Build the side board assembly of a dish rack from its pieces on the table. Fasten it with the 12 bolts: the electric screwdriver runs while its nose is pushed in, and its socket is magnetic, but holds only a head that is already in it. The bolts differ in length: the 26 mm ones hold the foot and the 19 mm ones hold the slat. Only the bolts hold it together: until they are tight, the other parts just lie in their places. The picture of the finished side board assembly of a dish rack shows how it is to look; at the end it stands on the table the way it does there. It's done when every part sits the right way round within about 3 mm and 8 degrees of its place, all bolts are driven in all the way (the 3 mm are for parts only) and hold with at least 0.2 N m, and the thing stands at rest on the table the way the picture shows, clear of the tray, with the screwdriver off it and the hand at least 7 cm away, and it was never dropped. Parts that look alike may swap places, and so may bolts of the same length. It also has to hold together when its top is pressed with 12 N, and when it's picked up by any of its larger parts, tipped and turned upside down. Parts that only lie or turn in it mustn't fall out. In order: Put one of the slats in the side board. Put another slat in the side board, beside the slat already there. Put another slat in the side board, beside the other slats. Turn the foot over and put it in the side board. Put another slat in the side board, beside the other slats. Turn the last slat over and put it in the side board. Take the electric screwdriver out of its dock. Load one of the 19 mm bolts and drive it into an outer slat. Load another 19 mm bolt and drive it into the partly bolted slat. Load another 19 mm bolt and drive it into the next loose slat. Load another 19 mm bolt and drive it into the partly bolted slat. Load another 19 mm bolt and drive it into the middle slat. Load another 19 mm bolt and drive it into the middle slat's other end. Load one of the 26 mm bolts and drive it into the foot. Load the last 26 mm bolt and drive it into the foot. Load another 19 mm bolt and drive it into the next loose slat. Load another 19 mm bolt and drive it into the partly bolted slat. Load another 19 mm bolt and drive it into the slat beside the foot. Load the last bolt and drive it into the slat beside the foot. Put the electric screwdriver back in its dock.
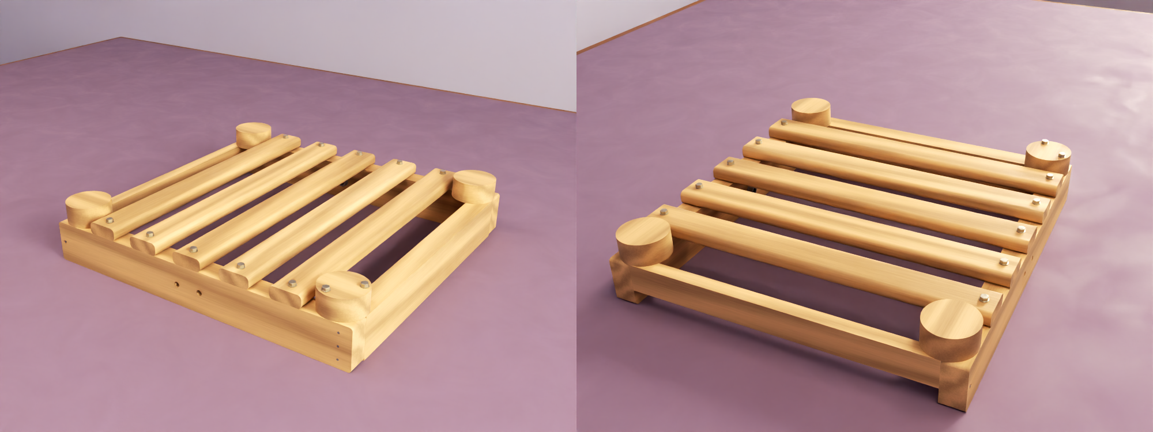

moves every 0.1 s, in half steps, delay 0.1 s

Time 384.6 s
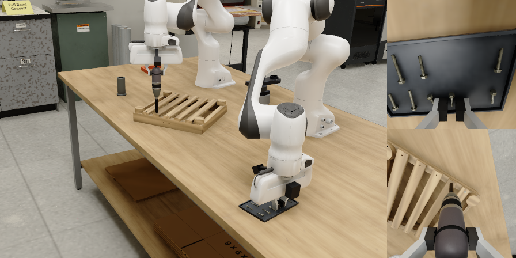C522 R465610655500600500401500487035e501514760 L562661505500600500582500557009e580535592

hold
hold
hold
hold
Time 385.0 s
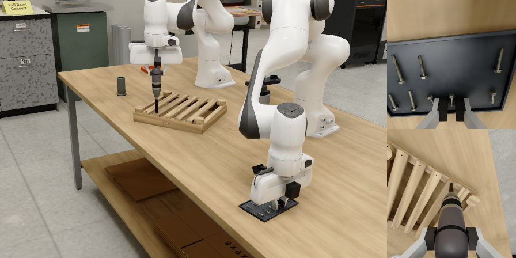C522 R465610655500600500401500487035e501514760 L562661505500600500582500557009e580535592

hold
L500500500500500500503
L500500500500500500503
L500500500500500500503
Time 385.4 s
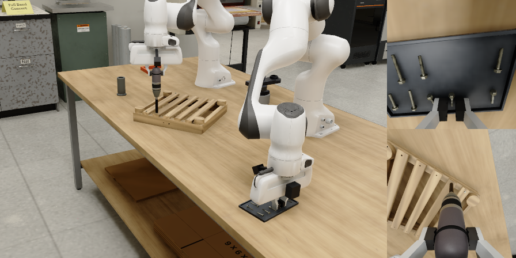C522 R465610655500600500401500487035e501514760 L562661505500600500582500557009e580535592

L500500500500500500494
hold
hold
L500500500500500500495
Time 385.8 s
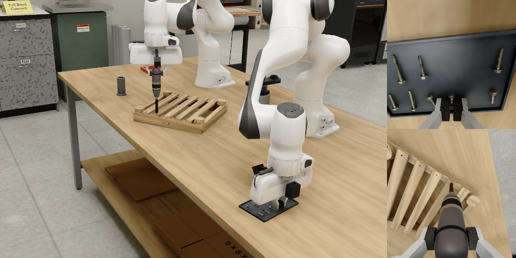C522 R465610655500600500401500487035e501514760 L562661505500600500582500557002e580535592

hold
hold
R499508502
hold
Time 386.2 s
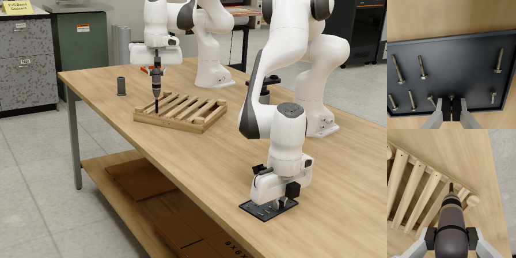C522 R465610655500600500401500487035e501514760 L562661505500600500582500557001e580535592

L500494500
L500486503
R500508503 L494472513505500504500
L489464528512502505500
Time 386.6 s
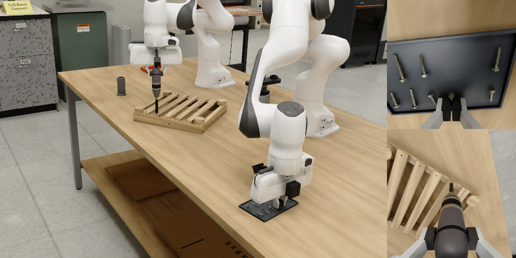C522 R465610655500600500401500487035e501514760 L562660505500600500582500557001e580534593

L482454548518502507500
L474454570525502511500
L468454583531504516500
L464458590535504517500
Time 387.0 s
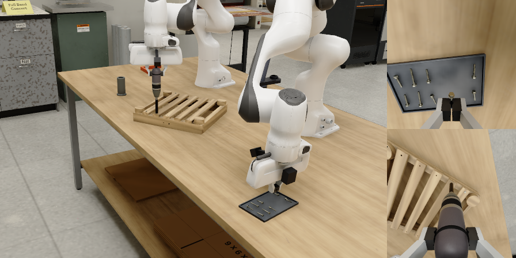C522 R465611655500600500401500487035e501514760 L558650517493599514583498555001e585524599

R500508503 L462462596537504519500
L459466599537504519500
L460468601538502520500
R499508502 L459470602538504520500
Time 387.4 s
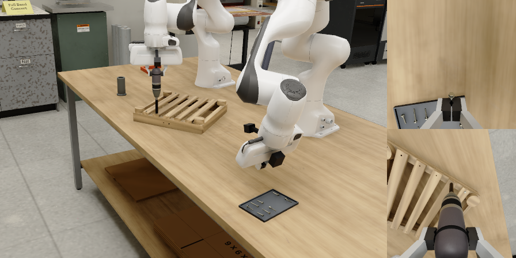C522 R465611655500600500401500487035e501514760 L551643534483592535585496553001e588519603

L459474602540504521500
L458478604540504521500
R500508503 L459478605540502521500
L459478605540502521500
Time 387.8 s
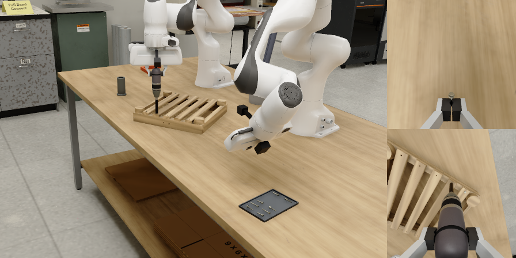C522 R465611655501600500401500487035e501514760 L542638556472576558587495549001e590515606

R500508500 L459478605538502523500
L459480605538502523500
L461486603538502523500
L461490603538502523500e496514483
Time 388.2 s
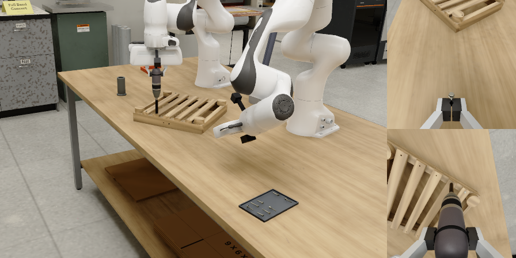C522 R465611655500600500401500487035e501514760 L533633581462550578589496546001e590515607

L459494605538502523500
L459496602538500523500
L460502601537500521500
L463504595534500519500
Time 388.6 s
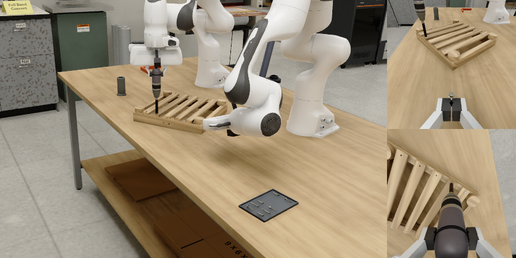C522 R465611655500600500401500487035e501514760 L524631602457521588590498544001e587519603

L466506585528500516500
L472506569521500513500
L481504547
L486502528504500501500
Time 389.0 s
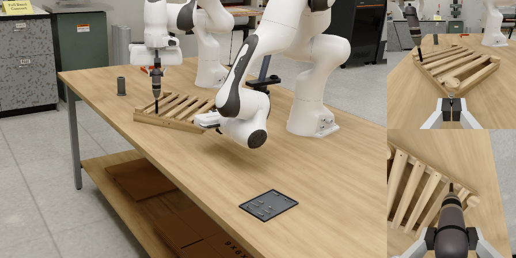C522 R465611655500600500401500487035e501514760 L518632617456502590590500544001e584524600

R500504503 L492500512
R499498502
R499498502500496500500
R499500502500492500500
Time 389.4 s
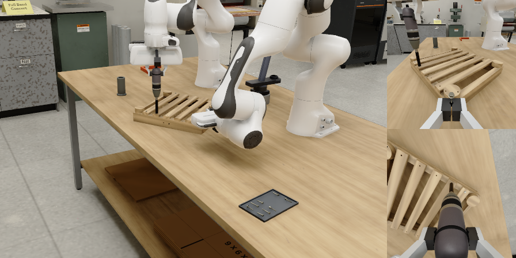C522 R465610655500600500401500487035e501514760 L516632621456500590590499544001e582524600

R502492501
R502484501
R500480500
R498482499
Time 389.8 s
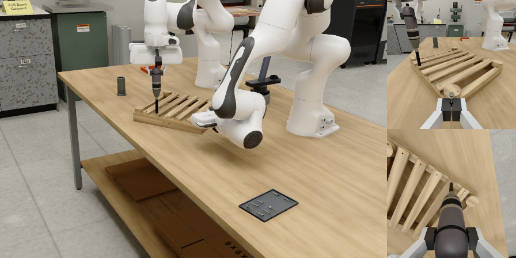C522 R465609656500600500401500484035e501513761 L516633621456500590590499544001e582524600

R500492500
hold
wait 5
R500496500
R501490498500498500500
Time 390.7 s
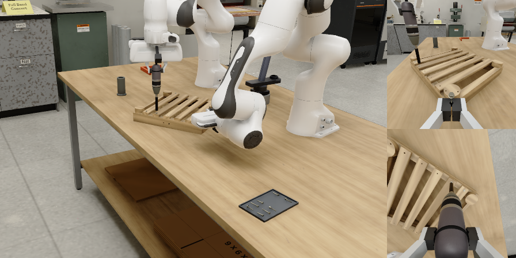C522 R465607656500600500401500484035e501513761 L516633621456500590590499544001e582524600

R505480497500496500500
R518468489500490500500
R533460481500482500500
R554460468500472500500
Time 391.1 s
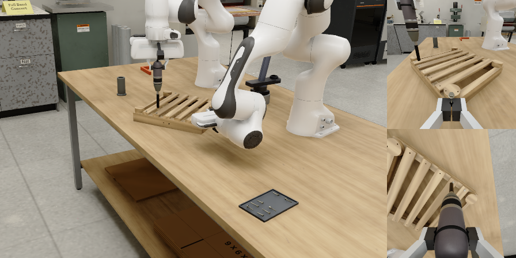C522 R467603654501600500402501479035e502513762 L516633621456500590590499544001e582524600

R568462458500462500500
R580464450500456500500
R583464447499454502500
R587464446498454499500
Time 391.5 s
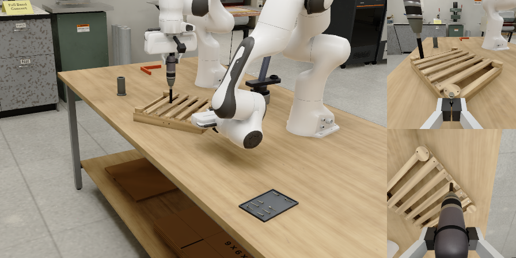C522 R482595645500600500412500452035e505513760 L516633621456500590590499544001e582524600

R587464446498452499500
R587464446498452499500
R586466447499454502500
R581470449499456502500
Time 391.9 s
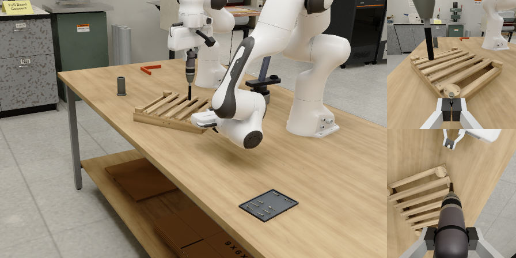C522 R500588634501600500434500424035e507517754 L516633621456500590590499544001e582524600

R575474454500460500500
R560486465498470499500
R539496476498480499500
R519504487500490500500
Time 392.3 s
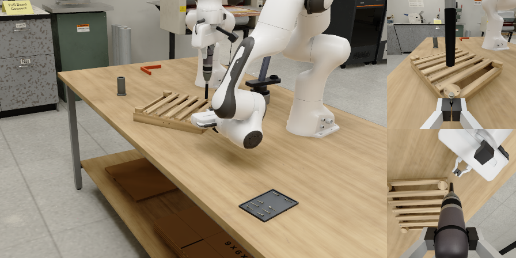C522 R514584625501600500456500410035e511524746 L516633621456500590590499544001e582524600

R510504495500496500500
hold
hold
hold
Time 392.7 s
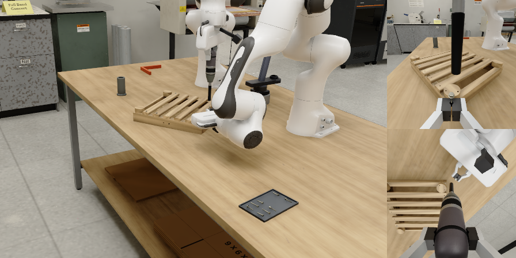C522 R516585624501600500459500409035e511526744 L517633621456500590590499544001e582524600

R500500500
hold
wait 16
R498498499
R500504494
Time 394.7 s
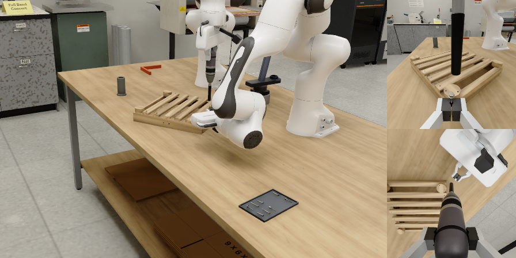C522 R516585624501600500459500409035e511526744 L516633621456500590590499544001e582524600

R502510489
R503514484
R503514484
R501510490
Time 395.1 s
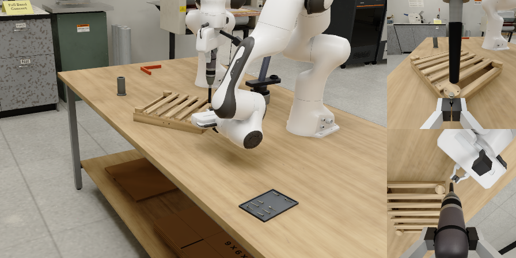C522 R516587622501600500459500409035e512528742 L516633621456500590590499544001e582524600

R501506496
hold
R500502500
R500502500
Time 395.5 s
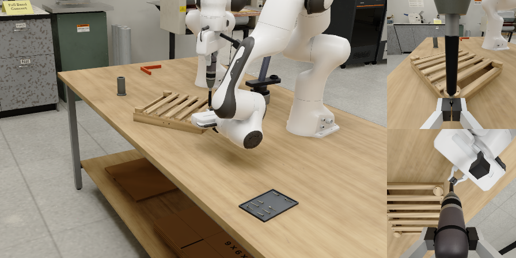C522 R517589621501600500459500409035e512530741 L516633621456500590590499544001e582524600

R500502500
R500502500
R500502500
R500504500
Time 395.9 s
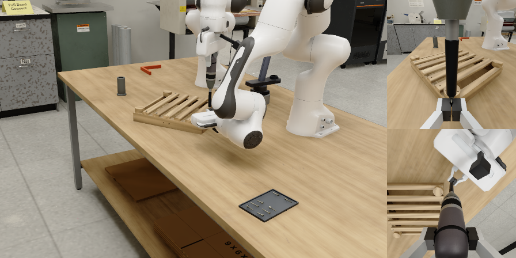C522 R517590621501600499459500409035e512530741 L516633621456500590590499544001e582524600

R501506498
R501510498
R501512498
R501512498
R501512498
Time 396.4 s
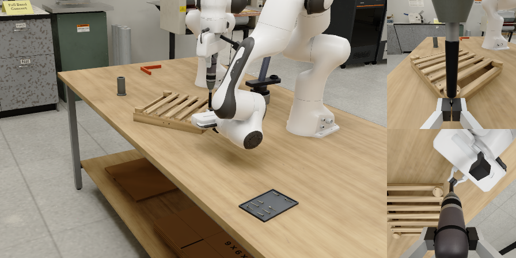C522 R517591620501600499459500409035e512530740 L517633621456500590590499544001e582524600

hold
R500506500 L499496502502500501500
R500500500
R500494500
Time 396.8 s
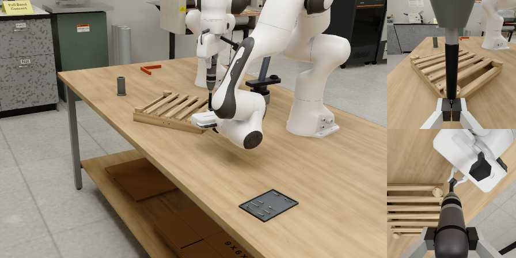C522 R517591620500600500459500409035e512531740 L516633621457500590590500543001e582524600

hold
hold
hold
hold
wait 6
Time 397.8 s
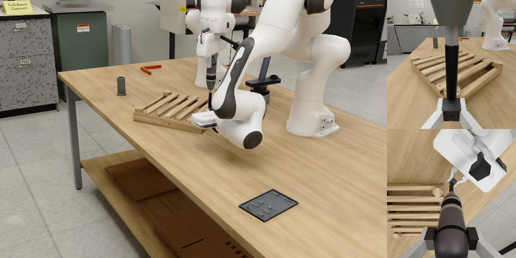C522 R517590620500600500459500409035e512531740 L516633621456500590590500544000e582524600

hold
hold
L500500500500500500514
L500500500500500500512
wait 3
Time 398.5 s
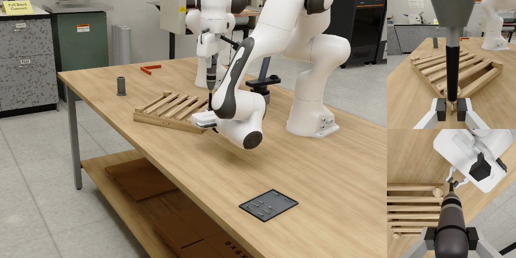C522 R517591620501600500459500409035e512531740 L516633621456500590590500544012e582524600

R499494502 L504500495
R497492503 L506500487499500502500
R496492517500502500500 L512502471491500508504
R491494537500506500500 L518506455480502514500
R486496562500512500500 L524510433465504525500
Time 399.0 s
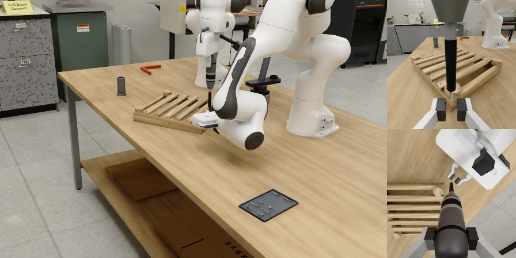C522 R516590622501600500459500409035e511529742 L518633618457501590590503543012e583524600

R478500584500516500500 L527514420450508536497
R475504600501518498500 L528516410438512544500
R474506607501518498500 L527518404431518549500
R474508610503518500500 L528518400428524549500
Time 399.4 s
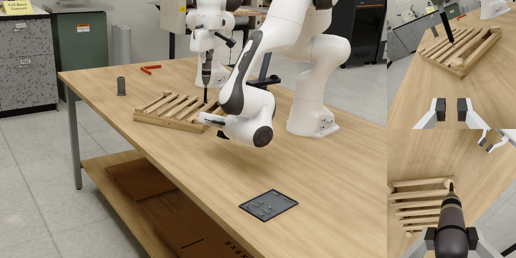C522 R512591640501600499448499415035e511511761 L524636600459524588585544528013e588521600

R474508610503520500500 L528518400427530548500
R472508608503520500500 L527518399429536545500
R474508607502520501500 L527518399432542542500
R474508607502520501500 L527518399432546539500
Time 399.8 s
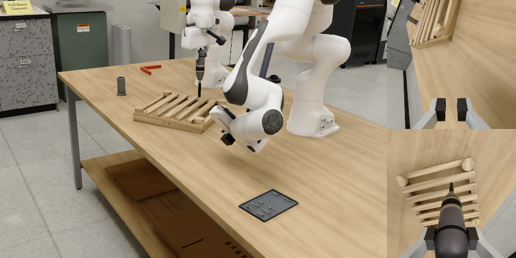C522 R506593663501600499436499423035e517502779 L530640578464553577564574479013e590519601

R472508605503518500500 L528518400432550536500
R471508607501518498500 L530518401436556532500
R472508608501520498500 L530518399437562527500
R474508610503520500500e534494585 L528518400441566523500
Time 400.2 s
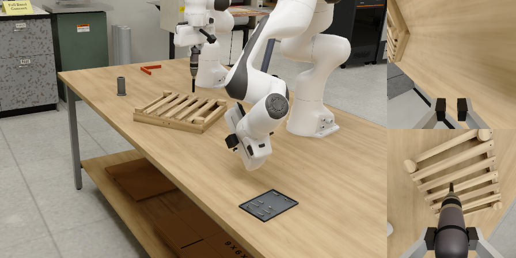C522 R501595683501600499427499432035e523498792 L535643560472575560531567432013e591519601

R475508608503518500500 L528518400442568518500
R478508602502518501500 L527518402446570514500
R480510594502516501500 L525516400448572508500
R484514571503512500500 L527518402451574502500
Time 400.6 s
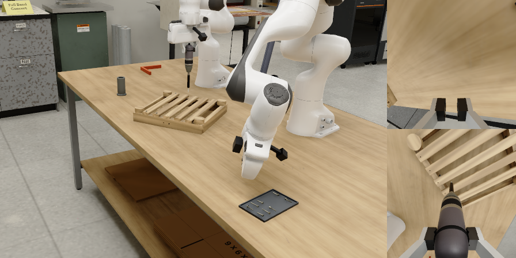C522 R495598708500600498417499444035e533498814 L542647536485593533475529408013e591522598

R488514548503508500500 L529518403452574498500
R495512524503506500500 L525520416460566494500
R498508509 L519520432470554492500
R500504500500500500500 L511518454478536494500
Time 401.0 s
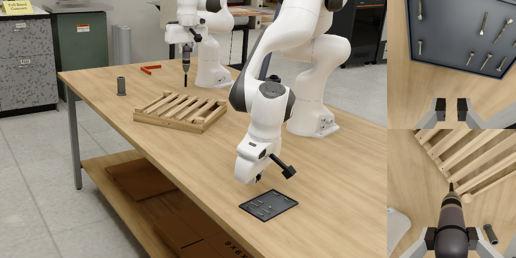C522 R493601717500600499414500449035e535499818 L547650519496599510435505424013e590525595

L507512474487520497500
L501508490494508498500
hold
hold
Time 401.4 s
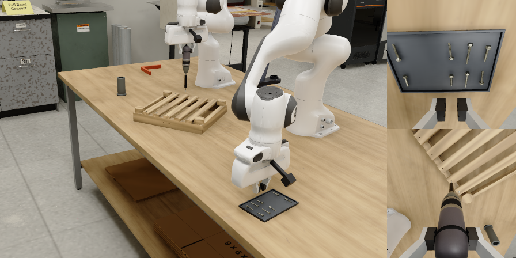C522 R493601717500600499414500449035e534499817 L549653512500600500422500438013e589528593

hold
hold
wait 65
L500502500500500500497
R499504502 L500510500
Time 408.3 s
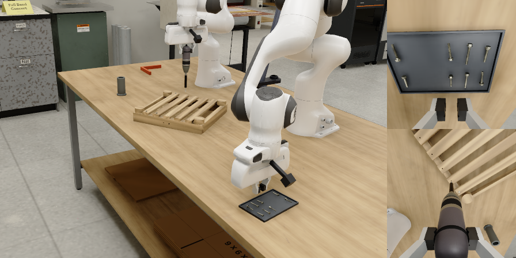C522 R493601717500600499414500449035e534499817 L549653512500600500422500437013e589528593

R500510503 L502520501500498500507
R500514503 L503528500
R500512503 L501530498500498500500
R499508502 L501524498
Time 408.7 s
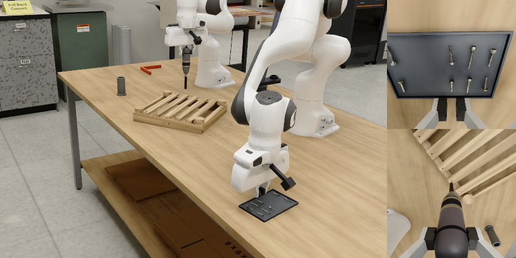C522 R493603717500600499414500449035e534499816 L549657512500600500423501437010e589530591

R500504500 L500518500
L500508500
R500502500 L500506500
L500504500
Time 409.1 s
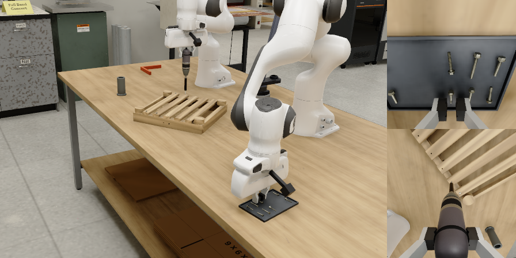C522 R493605718500600499414500449035e534499816 L549660512500600501423501436010e588532590

R500502500500502500500 L500504500
R500500500500516500500 L500502500
R500502500500530500500 L500502500
R500502500500536500500
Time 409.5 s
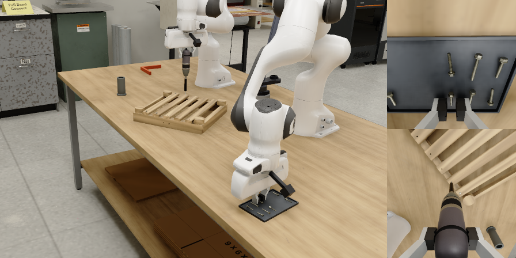C522 R493606718500600499410500456035e534499815 L549661512500600500423501436010e588533589

R500502500500536500500
R500500500500536500500
R500500500500534500500
R500500500500522500500
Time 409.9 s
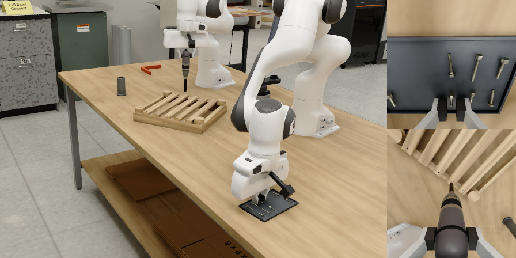C522 R493606718500600499402500478035e535499814 L549661512500600500423500436010e588533589

hold
hold
hold
hold
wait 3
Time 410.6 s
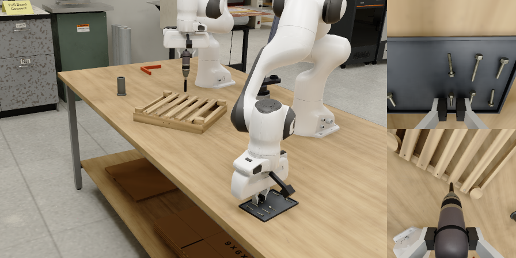C522 R493607718500600499401500488035e535499814 L549661512500600500423500436010e588533589

hold
hold
hold
hold
hold
hold
hold
hold
hold
hold
L500502500
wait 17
R500500500
R500504500
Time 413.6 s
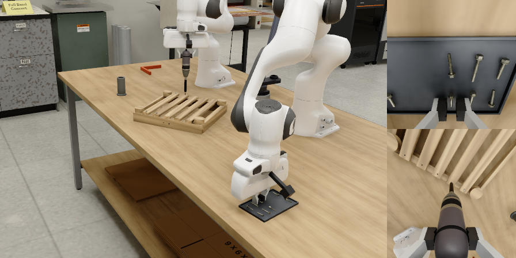C522 R493607718500600499401500488035e535499814 L549662512500600500423500436010e588533589

R500508500
R500508500
R500508500
R500508500
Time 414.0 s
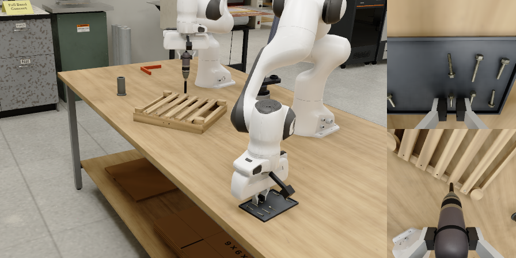C522 R493608718500600499401500488035e535499813 L549662512500600500423500436010e588533589

R500508500
R500512500
hold
hold
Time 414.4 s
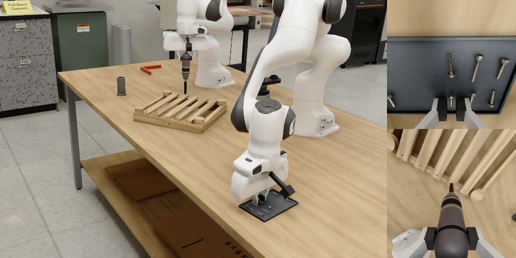C522 R493610717500600499401500488035e534498811 L549662512500600500423500436010e588533589

hold
R502508501
hold
hold
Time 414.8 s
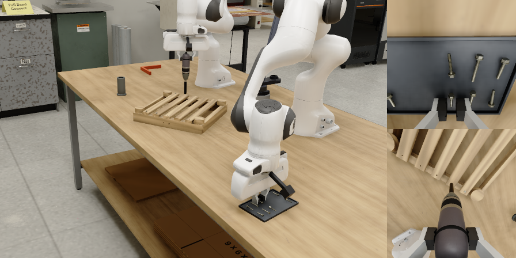C522 R493610717500600499401500488035e534498811 L549662512500600500423500436010e588533589

hold
hold
hold
hold
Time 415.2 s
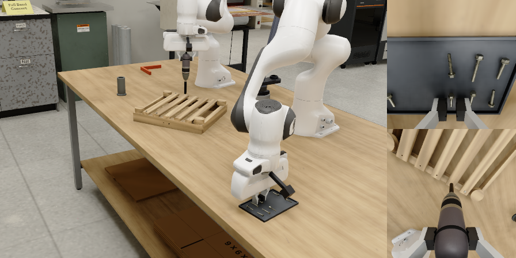C522 R493610717500600499401500488035e534498811 L549662512500600500423500436010e588533589

hold
hold
hold
R500508500
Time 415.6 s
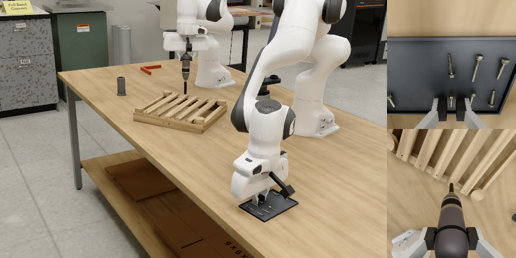C522 R493610717500600499401500488035e534498811 L549662512500600500423500436010e588533589

hold
hold
hold
hold
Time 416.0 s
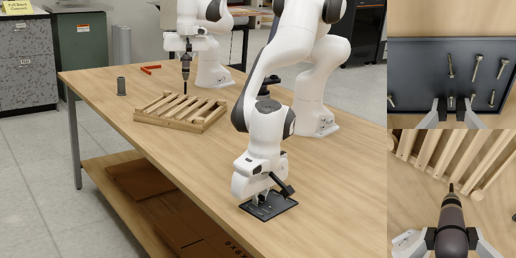C522 R493610717500600500401500488035e534498811 L549662512500600500423500436010e588533589

hold
R502508501
hold
hold
